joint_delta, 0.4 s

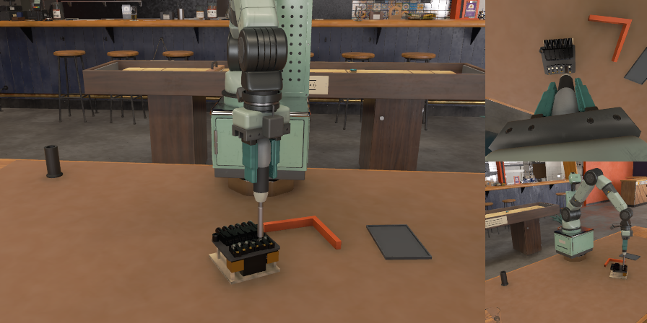R joints 4 35 14 108 -13 39 -20, 459 28 203, -1 0 -100, -61 79 0, 35. Camera 1282 79 502, -94 -10 -32, -10 99 0

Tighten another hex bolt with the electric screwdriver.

R499505499498499497501465
